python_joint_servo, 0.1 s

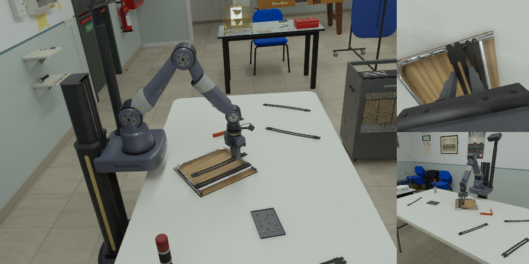R joints -2 52 89 0 38 147, 517 16 68, 0 0 -100, 58 -82 1, 27. Torso joints 531. Base. Camera 556 -1395 986, -13 87 -48, 99 9 -10
arm.servo_j([-0.036, 0.909, 1.558, -0.003, 0.670, 2.569])
arm.gripper.move(0.027)
torso.move(0.531)
base.move(0.000, 0.000, 0.000)

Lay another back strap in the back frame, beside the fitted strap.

arm.servo_j([-0.028, 0.948, 1.563, 0.010, 0.627, 2.559])
arm.gripper.move(0.022)
